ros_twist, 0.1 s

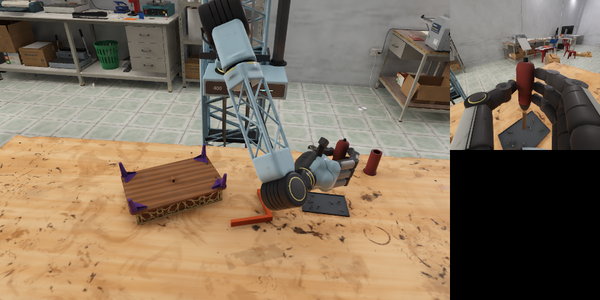R 617 340 200, -76 64 -12, 65 75 -7, 29, tips 0 -27 175, 30 25 177, 0 26 177, -30 24 178. Camera 1359 60 702, -83 -6 -56, -8 100 2

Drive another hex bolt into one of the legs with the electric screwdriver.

twist: {linear: {x: 0.010, y: 0.138, z: -0.089}, angular: {x: 0.00, y: -0.13, z: 0.32}}
gripper: {position: 0.014}
thumb: {thumb_x: 0.000, thumb_y: 0.000, thumb_z: 0.000}
index: {index_x: 0.000, index_y: 0.000, index_z: 0.000}
middle: {middle_x: 0.000, middle_y: 0.000, middle_z: 0.000}
ring: {ring_x: 0.000, ring_y: 0.000, ring_z: 0.000}
